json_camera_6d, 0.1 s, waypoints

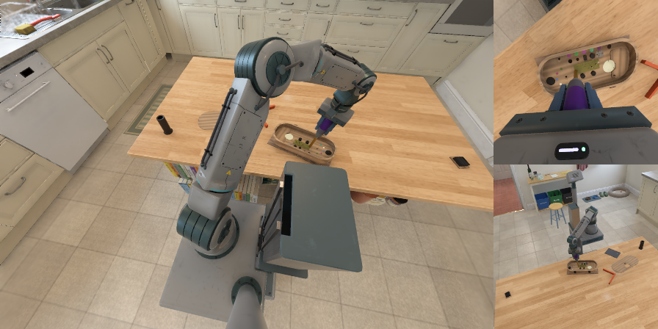R 319 -148 694, -9 48 87, -78 -58 24, 34. Base. Head -80 58. Camera 666, 0 -53 -85
{"arm": {"position": [0.319, -0.148, 0.694], "rotation": [-0.619, 0.661, -0.424, -0.781, -0.577, 0.240], "gripper": 0.034}, "base": [0.000, 0.000, 0.000], "head": [-1.397, 1.014]}

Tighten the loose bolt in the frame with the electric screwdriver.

{"arm": {"position": [0.336, -0.139, 0.691], "rotation": [-0.617, 0.652, -0.441, -0.759, -0.642, 0.112], "gripper": 0.024}, "base": [0.000, 0.000, 0.000], "head": [-1.395, 1.014]}
